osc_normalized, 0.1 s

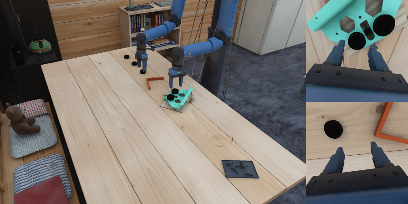R 453 -143 82, 0 1 -100, -7 100 1, 64. L 373 189 90, 0 0 -100, 99 -13 0, 58. Base. Camera 1119 1223 891, -39 -70 -60, -88 48 1

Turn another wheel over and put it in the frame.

[-0.052, -0.084, -0.034, -0.010, 0.001, -0.065, -0.35, -0.001, 0.000, 0.027, 0.000, 0.000, 0.000, -0.22, 0.000, 0.000, 0.000]
